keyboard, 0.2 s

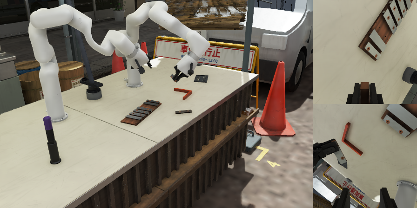R -78 500 1648, 45 71 55, -86 50 6, 39. L 107 598 1721, -63 77 -12, -73 -64 -23, 10. Camera 757, -1 41 91, 100 3 0

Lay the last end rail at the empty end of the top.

L> a38 r14 s24 i5 q2 j6 x10
